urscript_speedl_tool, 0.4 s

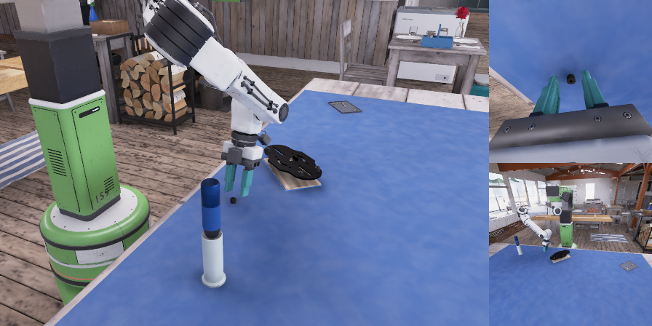R -19 524 868, -15 96 -22, 84 0 -54, 38. Base. Camera 557, 0 46 89, 100 0 0

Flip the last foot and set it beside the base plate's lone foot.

speedl(in_tool([0.001, 0.000, 0.026, -0.01, -0.04, 0.02]), a=5)
rq_move(152)
set_base([0.000, 0.000, 0.000])
